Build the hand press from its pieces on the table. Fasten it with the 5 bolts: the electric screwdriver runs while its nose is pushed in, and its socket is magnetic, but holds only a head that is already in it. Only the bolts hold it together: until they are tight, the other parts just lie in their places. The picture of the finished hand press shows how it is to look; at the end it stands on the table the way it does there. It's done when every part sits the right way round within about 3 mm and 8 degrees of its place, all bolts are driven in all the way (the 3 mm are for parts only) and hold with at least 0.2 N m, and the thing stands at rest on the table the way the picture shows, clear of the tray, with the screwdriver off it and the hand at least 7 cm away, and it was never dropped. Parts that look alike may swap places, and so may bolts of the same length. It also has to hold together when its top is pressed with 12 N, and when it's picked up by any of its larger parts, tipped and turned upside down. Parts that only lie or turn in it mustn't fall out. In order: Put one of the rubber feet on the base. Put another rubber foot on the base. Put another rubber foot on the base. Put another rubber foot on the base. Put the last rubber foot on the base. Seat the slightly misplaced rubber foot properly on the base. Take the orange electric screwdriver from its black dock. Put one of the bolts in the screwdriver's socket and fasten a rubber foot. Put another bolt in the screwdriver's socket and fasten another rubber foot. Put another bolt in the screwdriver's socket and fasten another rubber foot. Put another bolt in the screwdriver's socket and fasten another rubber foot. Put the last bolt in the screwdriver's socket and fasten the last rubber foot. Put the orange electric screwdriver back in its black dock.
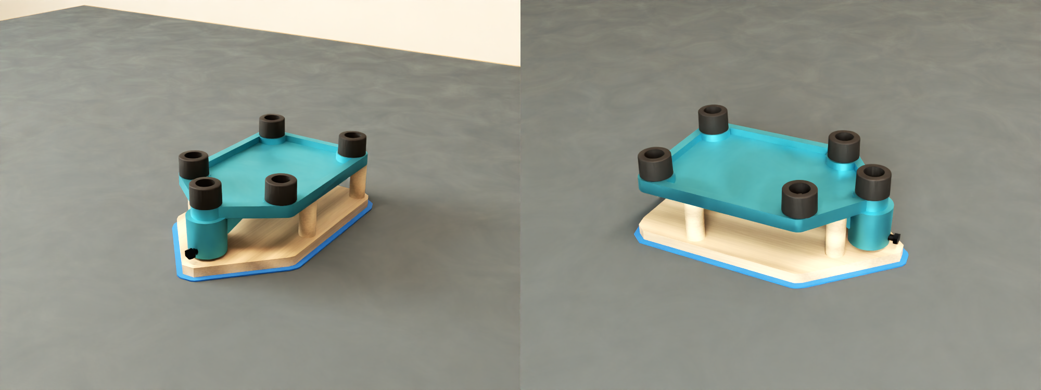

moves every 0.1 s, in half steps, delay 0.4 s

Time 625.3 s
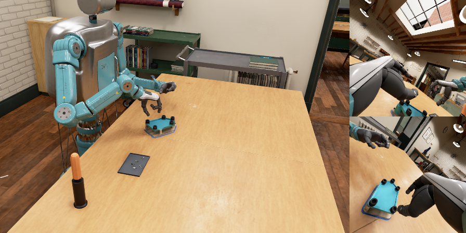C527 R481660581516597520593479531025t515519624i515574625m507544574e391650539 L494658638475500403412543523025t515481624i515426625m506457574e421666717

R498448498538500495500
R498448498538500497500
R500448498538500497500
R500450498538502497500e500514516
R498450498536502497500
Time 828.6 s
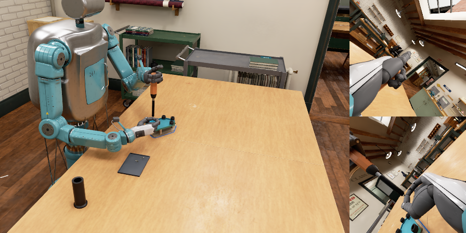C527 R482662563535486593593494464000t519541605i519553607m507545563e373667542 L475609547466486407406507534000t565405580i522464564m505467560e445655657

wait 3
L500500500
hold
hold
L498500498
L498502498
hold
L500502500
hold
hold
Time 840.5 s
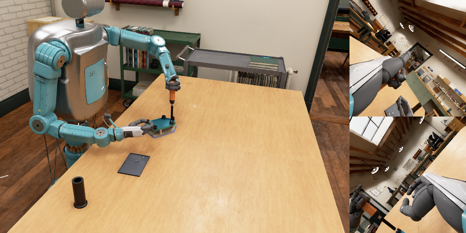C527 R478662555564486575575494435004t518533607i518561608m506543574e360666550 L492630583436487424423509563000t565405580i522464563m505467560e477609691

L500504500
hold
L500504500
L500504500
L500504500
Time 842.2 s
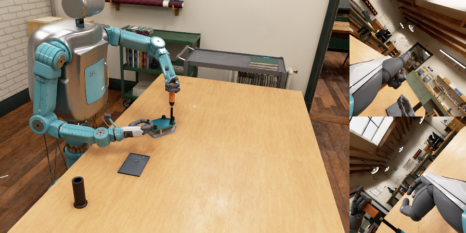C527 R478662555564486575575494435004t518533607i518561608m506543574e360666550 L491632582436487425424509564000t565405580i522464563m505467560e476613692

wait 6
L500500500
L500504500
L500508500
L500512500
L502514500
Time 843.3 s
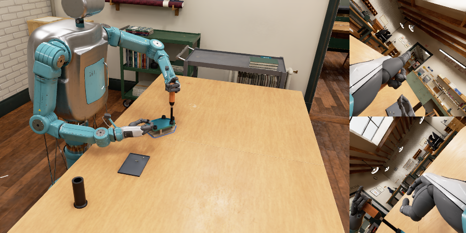C527 R478662555564486575575494435004t518533607i518561608m506543574e360666551 L492632583436487424423509564000t565405580i522464563m505467560e475615692

L502514500
hold
hold
hold
hold
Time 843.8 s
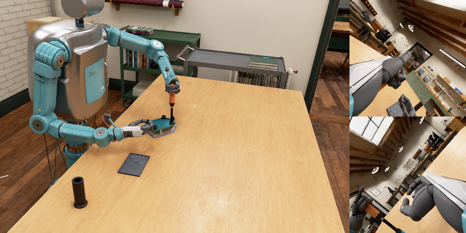C527 R478662555564486575575494435004t518533607i518561608m506543574e360666551 L492634583436488424423510564000t565405580i523464563m505466559e475615692

hold
hold
hold
Le492522503
hold
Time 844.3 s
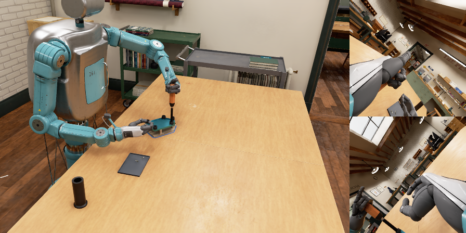C527 R478662555564486575575494435004t518533607i518561608m506543574e360666551 L492634583436489424423510564000t565405580i523464563m505466559e475615692

L500510502
hold
hold
hold
hold
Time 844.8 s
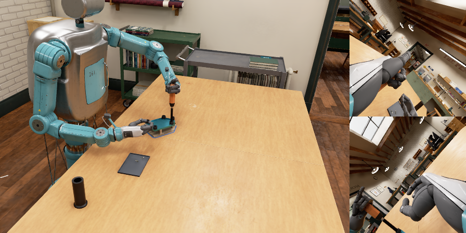C527 R478662555564486575575494435004t518533607i518561608m506543574e360666550 L492634583436489424423510564000t565405580i523464563m505466559e474617692

L500510500
hold
hold
L502510502
hold
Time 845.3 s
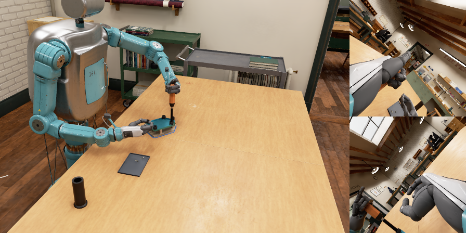C527 R478662555564486575575494435004t518533607i518561608m506543574e360666550 L492635583436489424423510564000t565405580i523464563m505466559e474617692

hold
hold
hold
L500510500
hold
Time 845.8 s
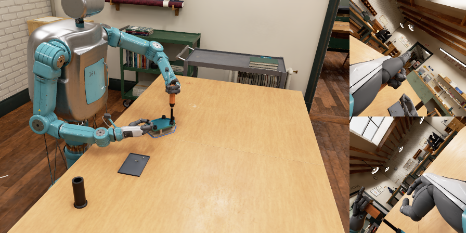C527 R478662555564486575575494435004t518533607i518561608m506543574e360666550 L492635583436489424423510564000t565405580i523464563m505466559e474618692

hold
hold
hold
hold
L500510502
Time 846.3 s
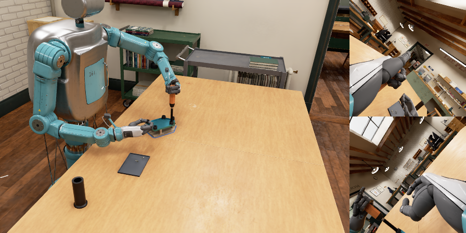C527 R478662555564486575575494435004t518533607i518561608m506543574e360666550 L492635583436489424423510564000t565405580i523464563m505466559e474618692

hold
hold
L500510500
hold
hold
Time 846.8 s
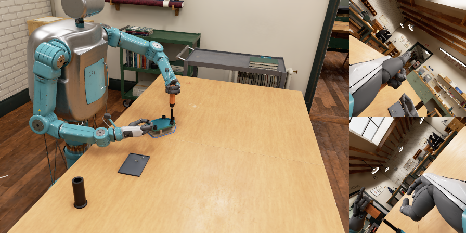C527 R478662555564486575575494435004t518533607i518561608m506543574e360666550 L492635583436489424423510564000t565405580i523464563m505466559e474618692

hold
hold
hold
L500510502
hold
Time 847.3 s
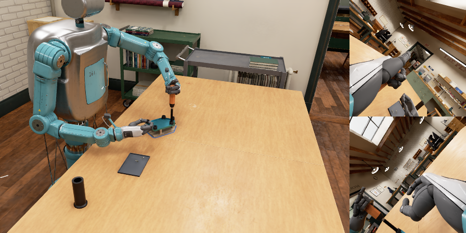C527 R478662555564486575575494435004t518533607i518561608m506543574e360666550 L492635583436489424423510564000t565405580i523464563m505466559e474618692

hold
L500510500
hold
hold
hold
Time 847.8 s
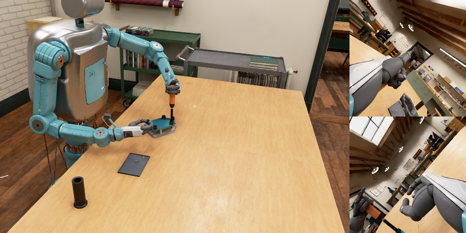C527 R478662555564486575575494435004t518533607i518561608m506543574e360666550 L492635583436489424423510564000t565405580i523464563m505466559e474618692

hold
hold
L500510500
L498510500
hold
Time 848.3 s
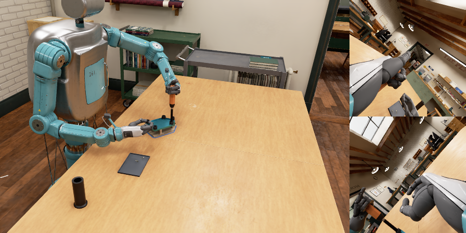C527 R478662555564486575575494435004t518533607i518561608m506543574e360666550 L492636583436489424423510564000t565405580i523463563m505466560e474618692

hold
hold
hold
hold
hold
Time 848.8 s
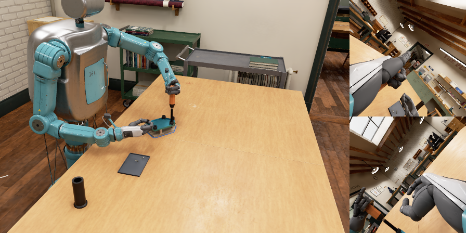C527 R478662555564486575575494435004t518533607i518561608m506543574e360666550 L492636583436489424423510564000t565405580i523463563m505466559e474618692

hold
hold
hold
hold
hold
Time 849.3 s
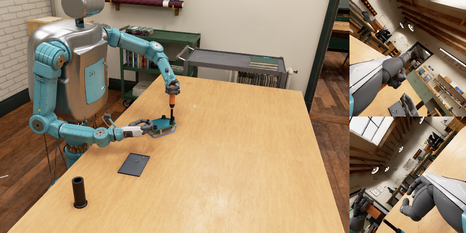C527 R478662555564486575575494435004t518533607i518561608m506543574e360666550 L492636583436489424423510564000t565405580i523463563m505466559e474618692

hold
hold
hold
hold
hold
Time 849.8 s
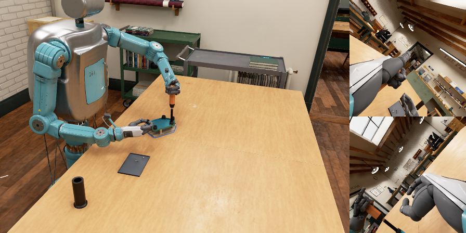C527 R478662555564486575575494435004t518533607i518561608m506543574e360666550 L492636583436489424423510564000t565405580i523464563m505466559e474618692

hold
hold
hold
hold
hold
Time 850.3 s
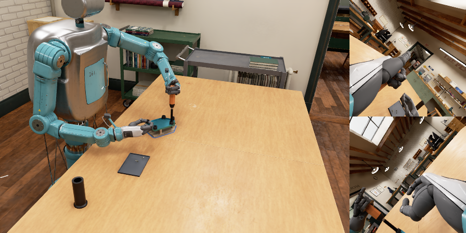C527 R478662555564486575575494435004t518533607i518561608m506543574e360666550 L492636583436489424423510564000t565405580i523464563m505466559e474618692

hold
hold
hold
hold
hold
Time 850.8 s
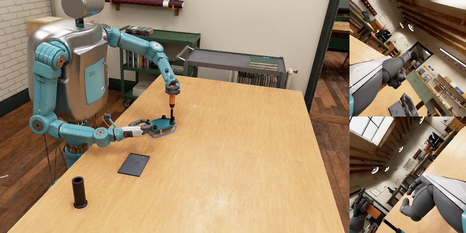C527 R478662555564486575575494435004t518533607i518561608m506543574e360666550 L492636583436489424423510564000t565405580i523464563m505466559e474618692

hold
hold
hold
hold
hold
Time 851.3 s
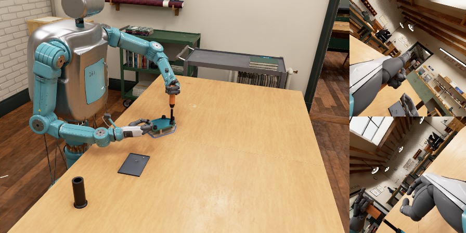C527 R478662555564486575575494435004t518533607i518561608m506543574e360666550 L492636583436489424423510564000t565405580i523464563m505466559e474618692

hold
hold
hold
hold
hold
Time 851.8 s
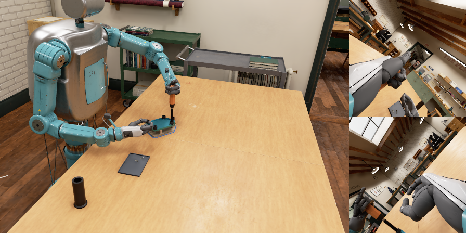C527 R478662555564486575575494435004t518533607i518561608m506543574e360666550 L492636583436489424423510564000t565405580i523464563m505466559e474618692

hold
hold
hold
hold
hold
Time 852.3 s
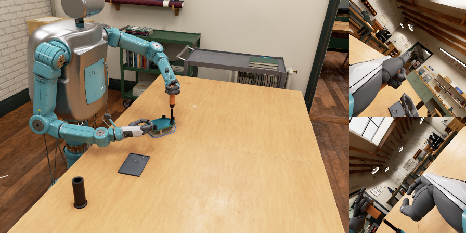C527 R478662555564486575575494435004t518533607i518561608m506543574e360666550 L492636583436489424423510564000t565405580i523464563m505466559e474618692

hold
hold
hold
hold
hold
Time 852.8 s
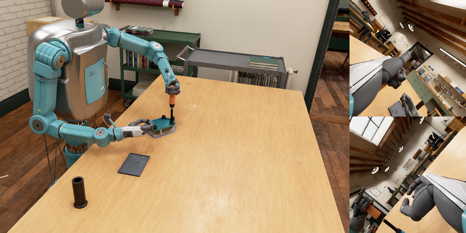C527 R478662555564486575575494435004t518533607i518561608m506543574e360666550 L492636583436489424423510564000t565405580i523464563m505466559e474618692

hold
hold
hold
hold
hold
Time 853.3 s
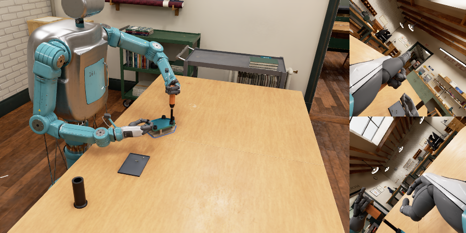C527 R478662555564486575575494435004t518533607i518561608m506543574e360666550 L492636583436489424423510564000t565405580i523464563m505466559e474618692

hold
hold
hold
hold
hold
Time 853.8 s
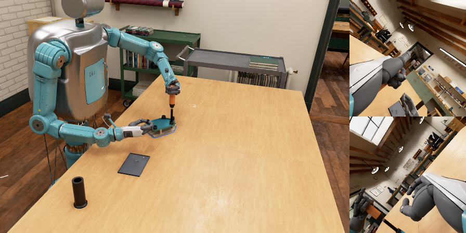C527 R478662555564486575575494435004t518533607i518561608m506543574e360666550 L492636583436489424423510564000t565405580i523464563m505466559e474618692

hold
hold
hold
hold
hold
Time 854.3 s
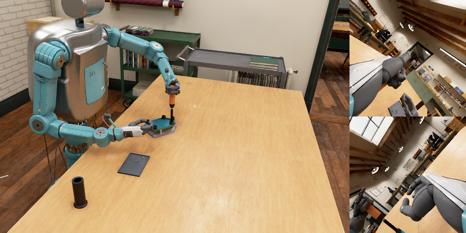C527 R478662555564486575575494435004t518533607i518561608m506543574e360666550 L492636583436489424423510564000t565405580i523464563m505466559e474618692

hold
hold
hold
hold
hold
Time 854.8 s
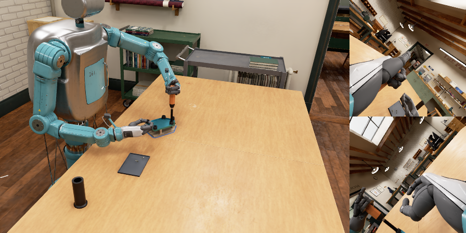C527 R478662555564486575575494435004t518533607i518561608m506543574e360666550 L492636583436489424423510564000t565405580i523464563m505466559e474618692

hold
hold
hold
hold
hold
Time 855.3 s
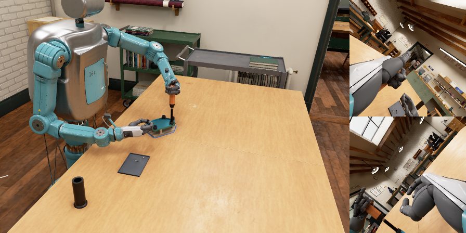C527 R478662555564486575575494435004t518533607i518561608m506543574e360666550 L492636583436489424423510564000t565405580i523464563m505466559e474618692

hold
hold
hold
hold
hold
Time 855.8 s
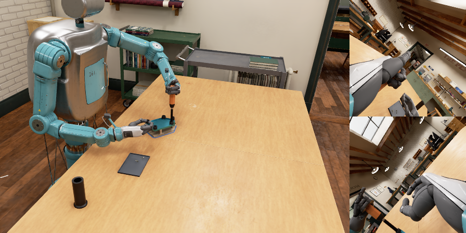C527 R478662555564486575575494435004t518533607i518561608m506543574e360666550 L492636583436489424423510564000t565405580i523464563m505466559e474618692

hold
hold
hold
hold
hold
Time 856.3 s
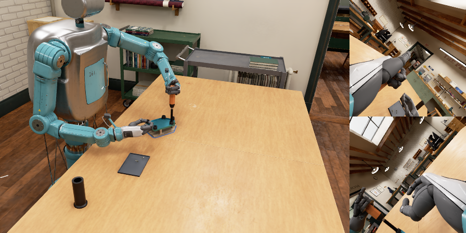C527 R478662555564486575575494435004t518533607i518561608m506543574e360666550 L492636583436489424423510564000t565405580i523464563m505466559e474618692

hold
hold
hold
Rt500499500i500501500
R500502498496498503500t500493501i499507500 L500506500
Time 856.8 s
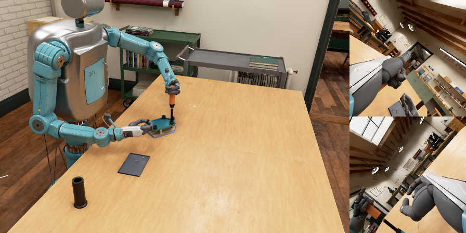C527 R478662555564486575575494435004t518533607i518561608m506543574e360666550 L492636583436489424423510564000t565405580i523464563m505466559e474618692

R497504494493494507500t499488500i498512500 L500500500
R494506489489490512500 L500492500
R494508485484486514500t499494500 L500484500
R492508483480482517500t500498500 L500470500
R490508483478480519500t500499500 L500454500
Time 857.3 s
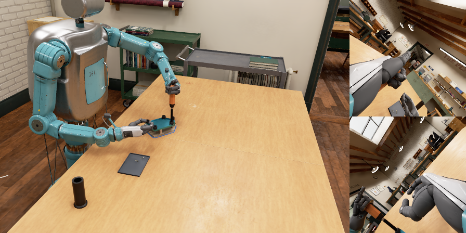C527 R477662555563489577577494436014t518527607i517567608m506544574e359665547 L492635583436489424423510564000t565405580i523464563m505466559e474618692

R490508483479480521500 L493446495
R490510483477480521500e517426373 L484436488500496502500
R489510481477480521500 L470426476500494502500
R489510481477480521500 L459420465500490500500
R489510481477480521500 L452416456500490498500
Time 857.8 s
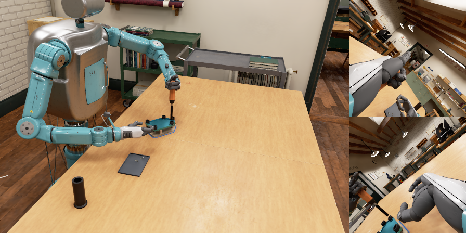C527 R475665551552509585585496448022t517521607i516573608m506544574e358659525 L492628582436488424423509563000t565405580i523464563m505466559e474615694

R491510481477478521500 L447418453502490500500
R493510481477478521500 L447418453502490500500
R495510480477480521500 L447418455502488500500
R496510482477486521500 L454426462500488500500
R496508482479492521500 L463438469500490502500
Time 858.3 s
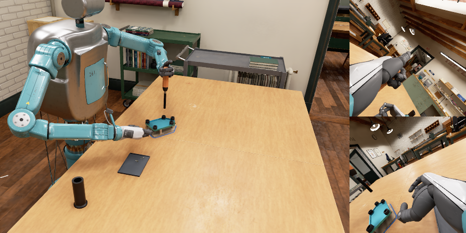C527 R472669547532536588593505464023t517521607i516573608m506544574e364639498 L482608574441487420419508558000t565405580i523463562m505466559e474614696

R496508484478504517500 L474452475500492502500
R494508487478518515500 L481464480
R494508489480526513500 L488478489
R496506486480528513500
R498506486480528513500
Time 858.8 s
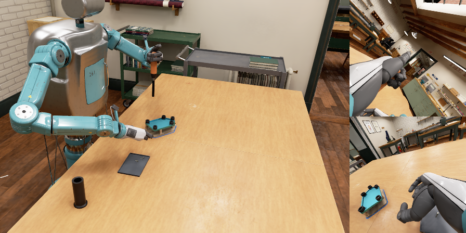C527 R470672542512557581595517474023t517521607i516573608m506544574e371629490 L471590563449487415414507551000t565405580i523463562m505466559e470630682

R498506486477530511500 L500500500
R498508486477530511500
R498506486480528513500
R500506486480528513500
R500506486478528513500
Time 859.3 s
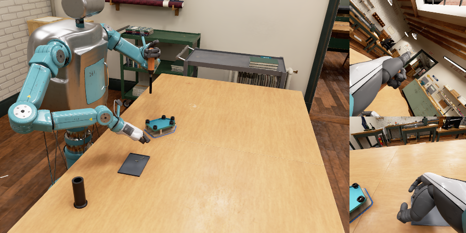C527 R469675538521573565584520450023t517521607i516573608m506544574e370629490 L469586562450487414413507550000t565405580i523463562m505466559e470632677

R500508488478528513500
R500508488478528513500
R502508486480528513500
R502508486480528513500
R501508490478528513500
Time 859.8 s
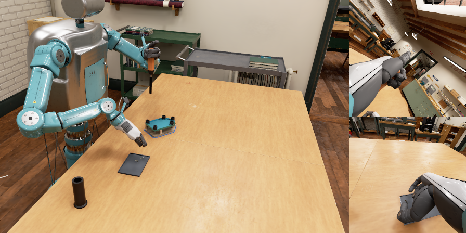C527 R469677532527587541563516424023t517521607i516573608m506544574e376639496 L469586561450487414413507550000t565405580i523463562m505466559e470632677

R501506494478528513500
R501508494479524511500e546516526
R503514490483520510500
R500524488489514508500
R501534492
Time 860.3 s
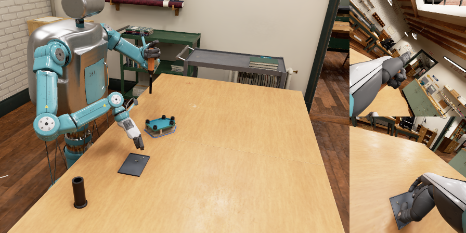C527 R469679528524596516540506409023t517521607i516573608m506544574e387647505 L469586561450487414413507550000t565405580i523463562m505466559e470632677

R499536496
R500528500
R500516500
hold
hold
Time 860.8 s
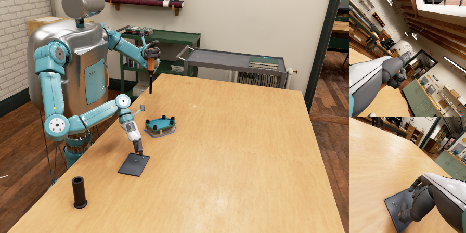C527 R469686526520598506530500405023t517521607i516573608m506544574e391649508 L469586562450487414413507550000t565405580i523463562m505466559e470632677

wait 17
Rt500502500i500499500
R502504502500498500500t500506498i501495498m500500499
R504508501500496500500t501512497i502489496m500500497
R506514503500492500500t501516495i503485494
R506516503500490500500i502489496m500500497
R508518503500490500500t499492502i498507503m500500502
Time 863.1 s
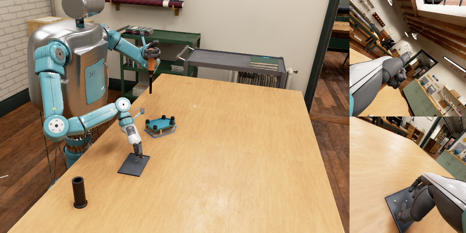C527 R469688526520598506530500405022t517521607i516573608m506544574e390649508 L469586562450487414413507550000t565405580i523463562m505466559e470632677

R508518501500490500500
R506516501500490500500i498510504
R504514501
R504512501m500500501
R502510502500498500500
